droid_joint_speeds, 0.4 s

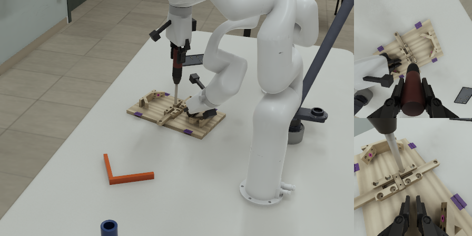R joints 63 25 6 122 -48 65 149, 335 -3 42, 49 -51 -71, -73 -69 -1, 11. L joints 14 8 35 109 -5 63 94, 408 -42 231, 1 -2 -100, 69 -72 2, 34. Camera 65 1464 896, 19 -84 -51, -97 -24 4

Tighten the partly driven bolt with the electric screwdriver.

[0.00, 0.00, 0.00, 0.00, 0.00, 0.00, 0.00, 0.87, 0.00, 0.00, 0.00, 0.00, 0.00, 0.00, 0.00, 1.00]
